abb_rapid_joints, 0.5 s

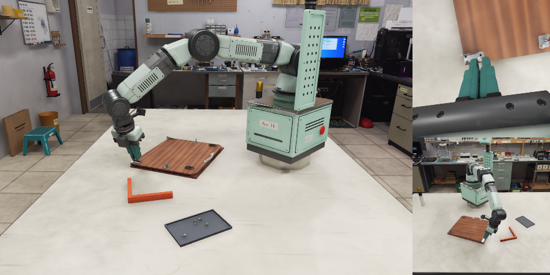R joints -63 75 1 53 -20 67 -42, 321 463 57, 16 -35 -92, -90 -43 1, 6. Camera -596 1012 487, 67 -66 -33, -70 -72 1
MoveAbsJ [-63.2,75.4,0.5,53.5,-19.5,67.1,-41.8], vmax, fine, tool0;
g_MoveTo 6.1;

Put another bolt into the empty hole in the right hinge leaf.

MoveAbsJ [-62.9,76.2,0.4,53.9,-19.8,65.7,-41.6], vmax, fine, tool0;
g_MoveTo 7.0;
